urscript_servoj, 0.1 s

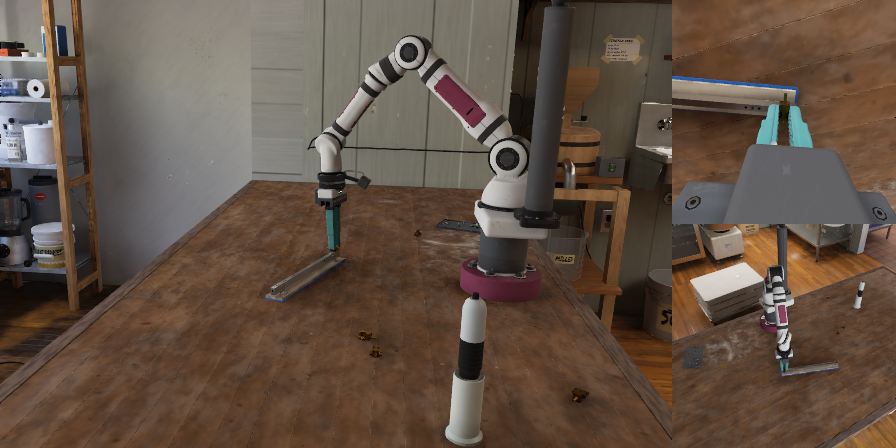R joints 20 42 101 -12 47 -12, 377 -134 44, -6 2 -100, -35 -94 0, 11. Camera 251 1308 470, 8 -96 -25, -100 -9 2
servoj([0.3445, 0.7333, 1.7648, -0.2118, 0.8185, -0.2089])
rq_move(220)

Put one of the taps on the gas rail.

servoj([0.3381, 0.7342, 1.7731, -0.2102, 0.8078, -0.1986])
rq_move(255)
